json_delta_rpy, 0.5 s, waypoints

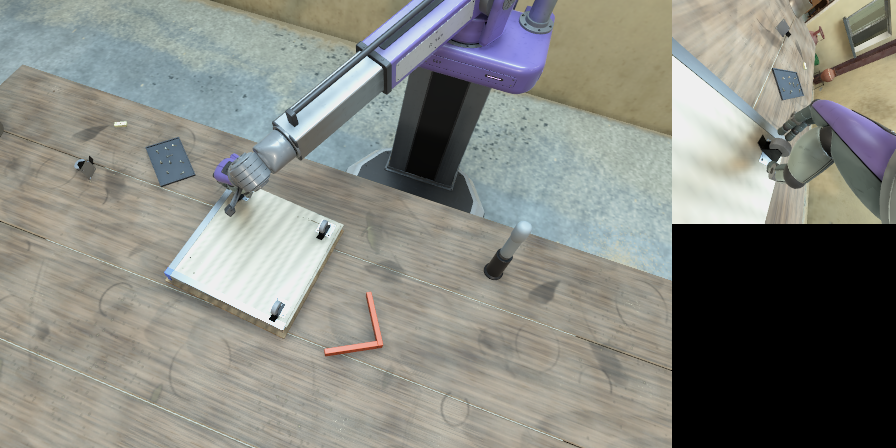R 598 -401 76, -30 12 -95, -25 -97 -4, 42, tips 15 19 122, 23 76 123, 6 76 123, -8 32 78, -18 32 70. Base. Camera 1231 35 1107, -51 -14 -85, -35 94 5

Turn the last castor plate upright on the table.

{"arm": {"position": {"x": -10.0, "y": 5.4, "z": 48.0}, "rotation": {"roll": 0.0, "pitch": 0.1, "yaw": 0.0}, "thumb": {"thumb_x": 0.1, "thumb_y": -0.3, "thumb_z": 0.2}, "index": {"index_x": 0.0, "index_y": -0.2, "index_z": 0.0}, "middle": {"middle_x": 0.0, "middle_y": 0.5, "middle_z": -0.1}, "ring": {"ring_x": 0.0, "ring_y": 0.1, "ring_z": -0.7}, "little": {"little_x": 0.2, "little_y": 0.2, "little_z": 0.5}}}
